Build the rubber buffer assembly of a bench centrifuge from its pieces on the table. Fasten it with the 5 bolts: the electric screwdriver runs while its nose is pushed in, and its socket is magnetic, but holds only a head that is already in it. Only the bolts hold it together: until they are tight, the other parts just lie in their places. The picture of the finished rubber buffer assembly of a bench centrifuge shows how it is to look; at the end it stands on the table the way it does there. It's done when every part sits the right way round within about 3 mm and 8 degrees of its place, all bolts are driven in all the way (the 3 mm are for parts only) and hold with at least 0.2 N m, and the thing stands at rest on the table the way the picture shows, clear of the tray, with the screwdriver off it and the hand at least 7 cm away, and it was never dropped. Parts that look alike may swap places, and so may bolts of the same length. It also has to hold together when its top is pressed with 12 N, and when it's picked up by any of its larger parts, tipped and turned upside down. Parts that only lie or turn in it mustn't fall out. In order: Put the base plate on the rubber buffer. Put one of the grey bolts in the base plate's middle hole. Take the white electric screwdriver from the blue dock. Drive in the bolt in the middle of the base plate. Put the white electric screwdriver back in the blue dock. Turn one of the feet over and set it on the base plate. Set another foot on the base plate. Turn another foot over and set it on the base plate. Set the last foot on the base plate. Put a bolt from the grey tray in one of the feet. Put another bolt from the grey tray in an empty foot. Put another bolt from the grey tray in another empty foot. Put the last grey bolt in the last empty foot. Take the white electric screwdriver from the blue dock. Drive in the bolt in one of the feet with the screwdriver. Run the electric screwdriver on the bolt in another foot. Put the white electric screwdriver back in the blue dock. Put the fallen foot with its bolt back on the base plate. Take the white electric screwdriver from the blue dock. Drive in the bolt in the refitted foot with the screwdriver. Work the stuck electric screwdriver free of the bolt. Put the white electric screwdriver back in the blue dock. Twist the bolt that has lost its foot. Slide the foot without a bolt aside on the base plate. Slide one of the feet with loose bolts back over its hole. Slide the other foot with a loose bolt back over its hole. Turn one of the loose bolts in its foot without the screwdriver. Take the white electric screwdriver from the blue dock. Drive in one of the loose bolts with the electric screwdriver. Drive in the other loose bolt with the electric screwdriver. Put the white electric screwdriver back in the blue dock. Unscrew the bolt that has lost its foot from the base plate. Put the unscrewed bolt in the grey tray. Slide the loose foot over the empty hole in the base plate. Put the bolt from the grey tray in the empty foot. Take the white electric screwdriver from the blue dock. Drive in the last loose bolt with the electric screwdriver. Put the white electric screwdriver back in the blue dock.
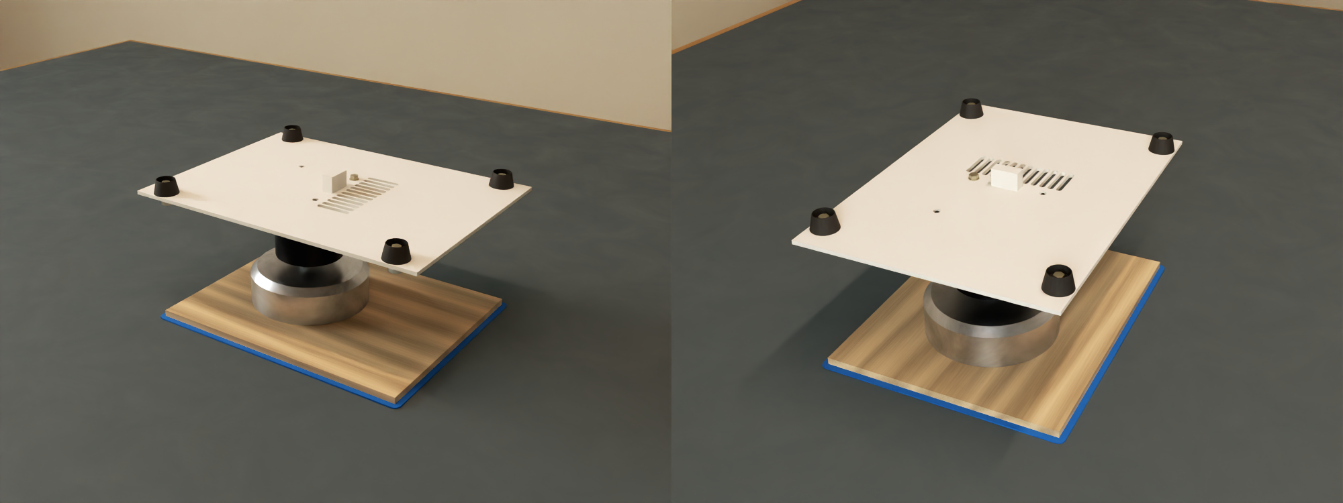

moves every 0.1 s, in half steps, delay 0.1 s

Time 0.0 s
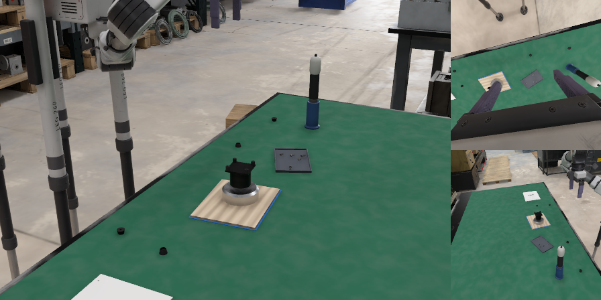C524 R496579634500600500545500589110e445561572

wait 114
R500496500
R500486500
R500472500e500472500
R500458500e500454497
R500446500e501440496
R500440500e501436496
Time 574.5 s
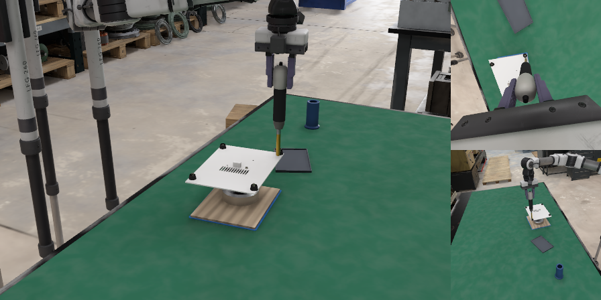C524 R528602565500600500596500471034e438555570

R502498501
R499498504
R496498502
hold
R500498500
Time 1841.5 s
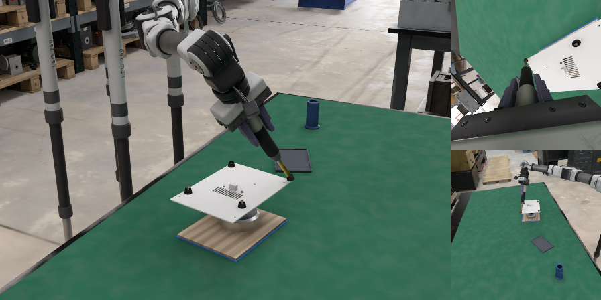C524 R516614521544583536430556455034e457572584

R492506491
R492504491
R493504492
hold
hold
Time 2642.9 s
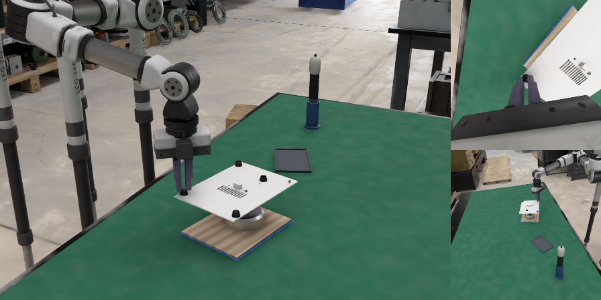C524 R475642518499600501598501522005e395560551

R500500500500500500497
R500500500
hold
R500500500500500500505
R500500500500508500500
R498500499499536502500
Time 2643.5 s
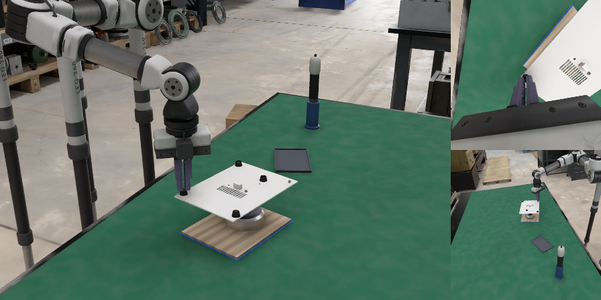C524 R474642518499600501598501520000e395559551

R500506497500562500500e498508499
R500502500500576500500
R499500502500476500500
R499500502
hold
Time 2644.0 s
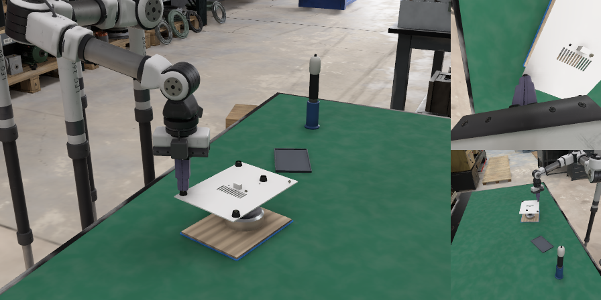C524 R474642518498600501599501511000e394560551

hold
hold
hold
hold
hold
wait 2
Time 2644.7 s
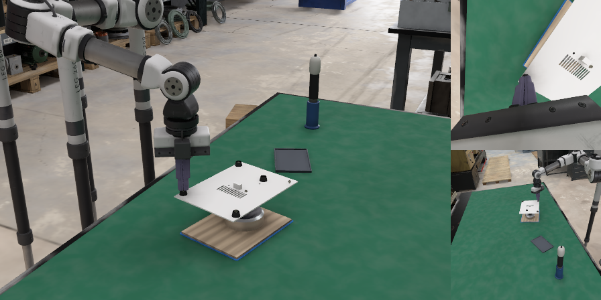C524 R474642518498600501599501511000e394560551

R500500500500500500518
hold
hold
hold
hold
hold
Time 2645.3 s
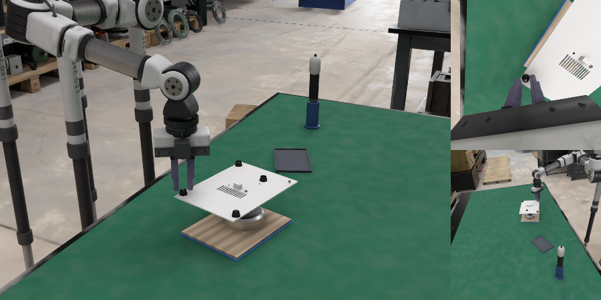C524 R474642518498600501599501511018e394560551

hold
hold
hold
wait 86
R501498498501500498500
R501494498
